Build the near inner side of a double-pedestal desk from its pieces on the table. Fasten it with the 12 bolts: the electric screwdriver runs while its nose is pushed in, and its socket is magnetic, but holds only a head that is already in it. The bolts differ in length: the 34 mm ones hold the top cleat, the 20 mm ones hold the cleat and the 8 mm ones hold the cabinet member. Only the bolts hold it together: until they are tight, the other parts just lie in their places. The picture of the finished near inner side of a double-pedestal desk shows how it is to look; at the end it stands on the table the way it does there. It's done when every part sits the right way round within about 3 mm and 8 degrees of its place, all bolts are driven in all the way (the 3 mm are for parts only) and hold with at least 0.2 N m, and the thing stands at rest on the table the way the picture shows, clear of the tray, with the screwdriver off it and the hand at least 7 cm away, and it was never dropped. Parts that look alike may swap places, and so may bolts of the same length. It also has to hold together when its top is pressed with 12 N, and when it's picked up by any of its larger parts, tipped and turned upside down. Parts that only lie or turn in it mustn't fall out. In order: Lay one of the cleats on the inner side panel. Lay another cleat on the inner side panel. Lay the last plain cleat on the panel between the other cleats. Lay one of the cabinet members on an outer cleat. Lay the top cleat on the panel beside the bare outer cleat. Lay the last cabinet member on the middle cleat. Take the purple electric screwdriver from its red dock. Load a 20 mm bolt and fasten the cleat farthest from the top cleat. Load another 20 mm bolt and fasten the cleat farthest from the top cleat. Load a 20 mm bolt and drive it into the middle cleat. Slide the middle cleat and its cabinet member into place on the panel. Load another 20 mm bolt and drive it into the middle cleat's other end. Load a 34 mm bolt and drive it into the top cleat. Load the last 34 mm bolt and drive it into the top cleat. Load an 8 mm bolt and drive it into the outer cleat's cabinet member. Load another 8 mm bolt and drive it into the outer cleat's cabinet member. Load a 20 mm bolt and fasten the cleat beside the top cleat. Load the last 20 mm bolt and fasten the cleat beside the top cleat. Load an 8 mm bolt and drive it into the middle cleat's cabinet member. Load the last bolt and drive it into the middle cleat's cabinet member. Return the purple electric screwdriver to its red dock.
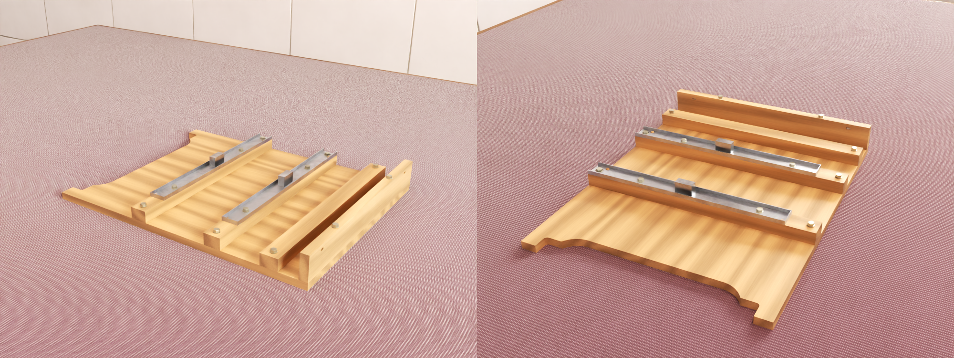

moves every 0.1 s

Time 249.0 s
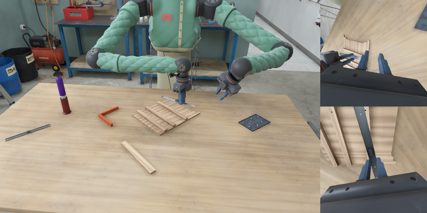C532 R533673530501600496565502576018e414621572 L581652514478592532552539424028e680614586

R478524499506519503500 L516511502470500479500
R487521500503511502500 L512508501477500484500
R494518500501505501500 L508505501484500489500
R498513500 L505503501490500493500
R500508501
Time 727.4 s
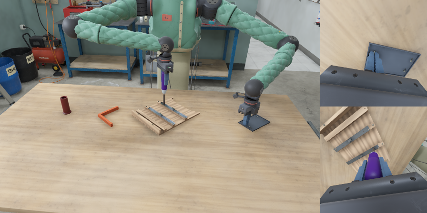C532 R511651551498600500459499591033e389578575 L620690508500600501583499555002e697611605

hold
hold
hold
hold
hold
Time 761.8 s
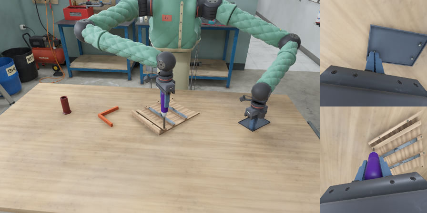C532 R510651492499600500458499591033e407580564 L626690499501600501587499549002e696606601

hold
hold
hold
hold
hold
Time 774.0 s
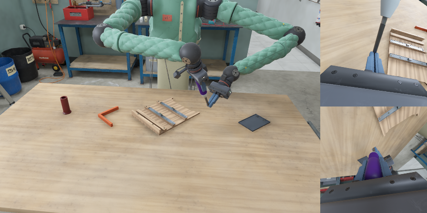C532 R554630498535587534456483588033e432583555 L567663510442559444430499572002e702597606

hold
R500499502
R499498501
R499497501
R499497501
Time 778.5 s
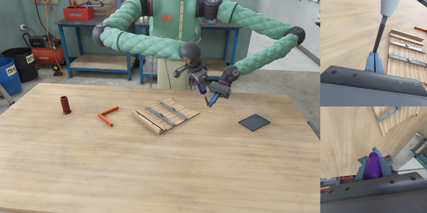C532 R554629497535587534456483588033e432582555 L567663510441558444430500572002e702597607

R499498501 L499498501499500500507
hold
hold
L499499501
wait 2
L499498502
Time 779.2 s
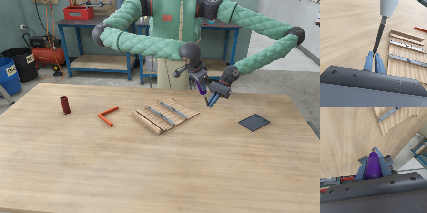C532 R554629497535588534456483588033e432582555 L567663510441558443430500572008e702597607

L500497503
L503495505
R498497502 L507492507501499500500
R495496502 L514491510503498500500
R490495504499500501500 L521492512507496500500
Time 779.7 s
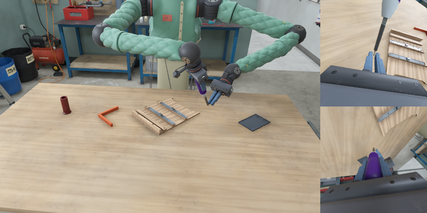C532 R553629498535587534456483588033e432582555 L571660512442559443429499571008e705594610

R482496507498500502500 L530497512512492500500
R473497511497500503500 L540501510518487500500
R463498517496500504500 L549507507524482500500
R456499520495500505500e465491512 L553511504527478500500
R451501523494500506500 L556513503528475499500
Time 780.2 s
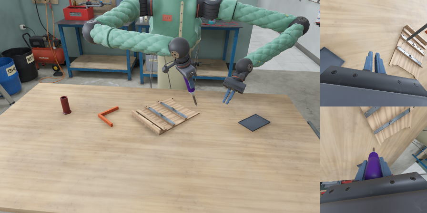C532 R538629504529592528457486589033e416579560 L592663516455576453414477546008e711585619

R449502524494500507500 L559513504528473498500
R448504526494500507500 L560511504527472496500
R448503526494500507500 L560511504526470495500
R448503525494499507500 L559513505524469493500
R448503525494499507500e464493523 L556517506522469491500
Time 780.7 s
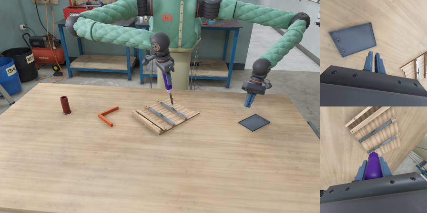C532 R512632517517597516458492590033e393574572 L623670518479595477404475485008e713581624

R447503525494500507500 L551522505519470490500e494503485
R448503525494500506500 L543525504516474490500
R448502525494500506500 L533523502512479491500
R449505525494500507500 L523525503509484493500
R456503521495500506500 L512518501505491495500
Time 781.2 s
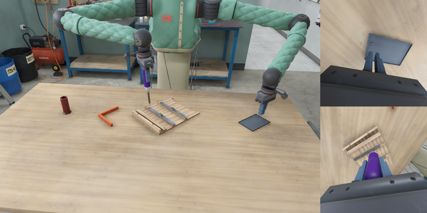C532 R487635528507600506459497591033e372570588 L643681520497600498417497445008e711583620

R463504518496500505500 L506513501
R474507513498500503500e487500514 L502508501
R483508509498500502500 L500504501e495504492
R491507505e499504502 L499501501
R496505503
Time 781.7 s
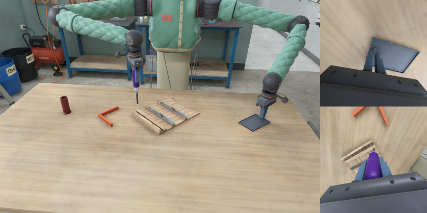C532 R473639535500600500459500591033e363569597 L645687520501600501420501440008e710584618

R499506502
R500500500
L499498501
hold
hold
hold
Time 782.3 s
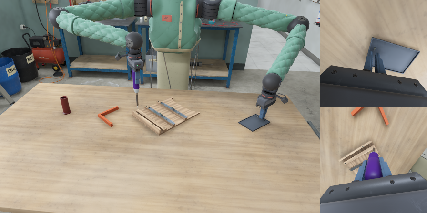C532 R473642535500600500459500591033e363571597 L645687520501600501420501440008e710585618

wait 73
R499498501
R499500501
R499502502
R499504502
R499504502
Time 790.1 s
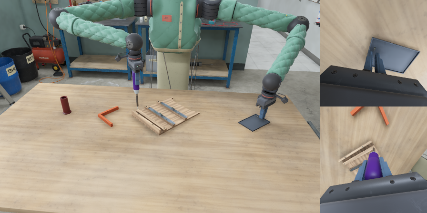C532 R472643535500600500459500591033e363572598 L645687520501600501420501440008e710585618

R500503501
R500501501
hold
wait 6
R499498501
R499500500
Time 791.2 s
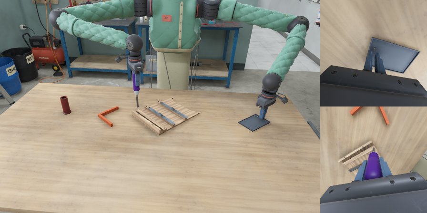C532 R473645535500600500459500591033e364573597 L645687520501600501420501440008e710585618

R499501500
R499501501500500501500
R499499501
hold
hold
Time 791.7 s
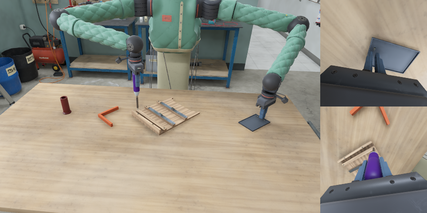C532 R473646535499600500459500591033e364573597 L645687520501600501420501440008e710585618

hold
hold
hold
R499499501
R499502501
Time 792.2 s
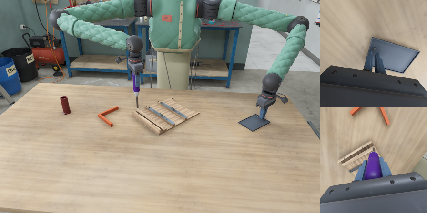C532 R473646535499600500459500591033e364573597 L645687520501600501420501440008e710585618

R499504501
R499504501
R499503501
R499504502
R499504502
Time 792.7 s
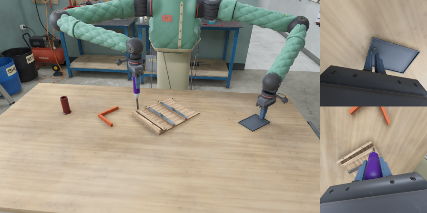C532 R473648535499600500459500591033e364575597 L645687520501600501420501440008e710585618

R499505502
R498504501
hold
hold
hold
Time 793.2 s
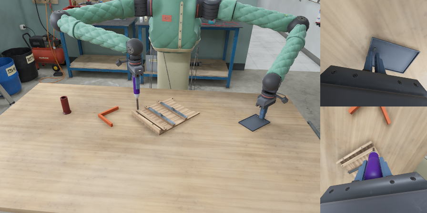C532 R473649535500600500459500591033e364575597 L645687520501600501420501440008e710585618

hold
hold
hold
R499503502e503531501
hold
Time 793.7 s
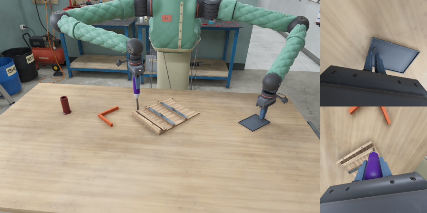C532 R473649535499600500459500591033e364579597 L645687520501600501420501440008e710585618

R498504502
R498503501
hold
hold
R499503502
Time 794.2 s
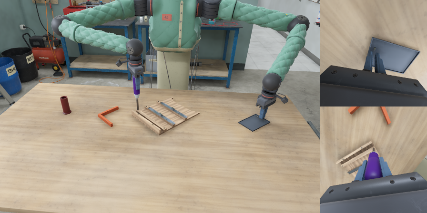C532 R473650535500600500459500591033e364582598 L645687520501600501420501440008e710584618

hold
hold
R498504501
hold
hold
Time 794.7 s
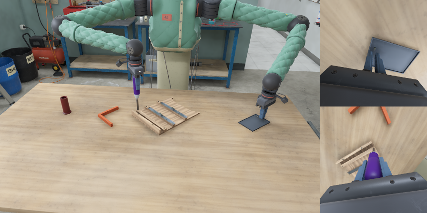C532 R473650535500600500459500591033e364582598 L645687520501600501420501440008e710584618

R499503502
hold
hold
R498504502 L499498501500500500503
L500498500500500499500
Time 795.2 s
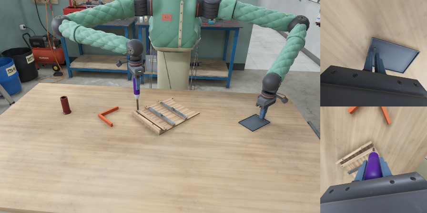C532 R473650535499600500459500591033e364583598 L645687520501600501420501440008e710584618

L501499499501500498500
L502499498503501496500
L503500497503502495500
L503500497503502495500
L503500498503502496500
